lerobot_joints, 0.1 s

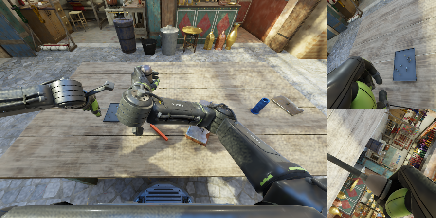R joints 66 -3 -69 116 -10 -115 -18, 467 32 306, 74 -60 -30, 61 79 -7, 0, tips 15 42 122, 21 48 124, 4 46 122, -12 47 122, -27 89 109. L joints 110 66 -113 132 56 -86 100, 422 291 172, 0 0 -100, -86 -51 1, 5, tips 18 -33 106, 18 -61 108, 6 -44 74, -10 -40 66, -21 -39 59. Torso joints 373. Base. Head 0 50. Camera 100 3 577, 64 0 -77, 0 -100 0
{"right_j1.pos": 65.6, "right_j2.pos": -2.6, "right_j3.pos": -68.9, "right_j4.pos": 115.9, "right_j5.pos": -9.8, "right_j6.pos": -115.2, "right_j7.pos": -18.0, "right_grip.pos": 0, "right_thumb_x.pos": 14.6, "right_thumb_y.pos": 41.8, "right_thumb_z.pos": 122.3, "right_index_x.pos": 21.1, "right_index_y.pos": 47.7, "right_index_z.pos": 124.4, "right_middle_x.pos": 4.5, "right_middle_y.pos": 46.5, "right_middle_z.pos": 121.6, "right_ring_x.pos": -12.0, "right_ring_y.pos": 47.2, "right_ring_z.pos": 121.8, "right_little_x.pos": -27.4, "right_little_y.pos": 89.1, "right_little_z.pos": 109.2, "left_j1.pos": 109.8, "left_j2.pos": 65.9, "left_j3.pos": -113.1, "left_j4.pos": 132.2, "left_j5.pos": 56.0, "left_j6.pos": -86.0, "left_j7.pos": 99.5, "left_grip.pos": 5, "left_thumb_x.pos": 17.6, "left_thumb_y.pos": -32.6, "left_thumb_z.pos": 106.5, "left_index_x.pos": 18.3, "left_index_y.pos": -61.2, "left_index_z.pos": 108.1, "left_middle_x.pos": 6.2, "left_middle_y.pos": -44.0, "left_middle_z.pos": 74.1, "left_ring_x.pos": -9.7, "left_ring_y.pos": -40.4, "left_ring_z.pos": 66.3, "left_little_x.pos": -21.4, "left_little_y.pos": -38.6, "left_little_z.pos": 59.2, "t1.pos": 372.7, "forward.pos": 0.0, "left.pos": 0.0, "turn_left.pos": 0.0, "pan.pos": 0.0, "tilt.pos": 50.0}

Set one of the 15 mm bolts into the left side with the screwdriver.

{"right_j1.pos": 72.1, "right_j2.pos": -1.7, "right_j3.pos": -67.4, "right_j4.pos": 112.8, "right_j5.pos": -2.5, "right_j6.pos": -114.0, "right_j7.pos": -15.8, "right_grip.pos": 0, "right_thumb_x.pos": 21.0, "right_thumb_y.pos": 64.0, "right_thumb_z.pos": 112.7, "right_index_x.pos": 18.0, "right_index_y.pos": 23.3, "right_index_z.pos": 110.0, "right_middle_x.pos": 4.6, "right_middle_y.pos": 44.8, "right_middle_z.pos": 120.7, "right_ring_x.pos": -12.0, "right_ring_y.pos": 47.4, "right_ring_z.pos": 121.9, "right_little_x.pos": -27.2, "right_little_y.pos": 89.2, "right_little_z.pos": 109.5, "left_j1.pos": 109.8, "left_j2.pos": 65.9, "left_j3.pos": -113.1, "left_j4.pos": 132.2, "left_j5.pos": 56.0, "left_j6.pos": -86.0, "left_j7.pos": 99.6, "left_grip.pos": 5, "left_thumb_x.pos": 17.6, "left_thumb_y.pos": -32.5, "left_thumb_z.pos": 106.5, "left_index_x.pos": 18.9, "left_index_y.pos": -61.3, "left_index_z.pos": 108.0, "left_middle_x.pos": 6.1, "left_middle_y.pos": -43.7, "left_middle_z.pos": 74.7, "left_ring_x.pos": -9.7, "left_ring_y.pos": -40.4, "left_ring_z.pos": 66.4, "left_little_x.pos": -20.9, "left_little_y.pos": -38.8, "left_little_z.pos": 59.0, "t1.pos": 373.4, "forward.pos": 0.0, "left.pos": 0.1, "turn_left.pos": 0.0, "pan.pos": 0.1, "tilt.pos": 50.0}
